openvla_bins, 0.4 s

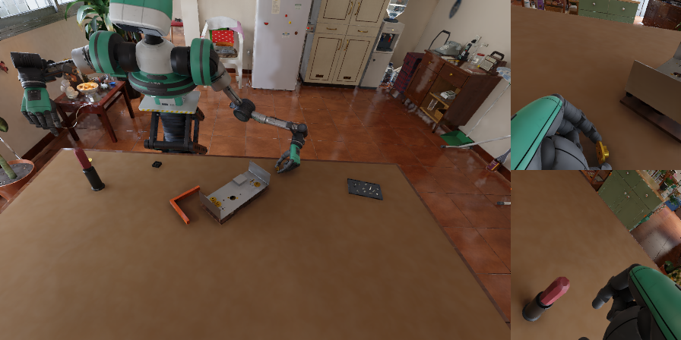R -702 -147 821, -7 73 68, 37 65 -66, 23, tips 15 21 124, 15 74 125, 7 44 74, -10 40 66, -21 39 59. L 110 -7 1104, -72 63 28, -29 -64 71, 14, tips 13 -27 124, 15 -66 126, 7 -44 65, -10 -42 58, -22 -41 53. Base. Camera 1515, 7 -73 -68

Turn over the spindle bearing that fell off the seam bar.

128 128 128 128 128 128 60 128 128 128 128 128 128 128 128 128 128 128 128 128 128 128 133 130 131 128 128 128 0 128 128 128 128 128 128 128 128 128 128 128 128 128 128 128 128 128 128
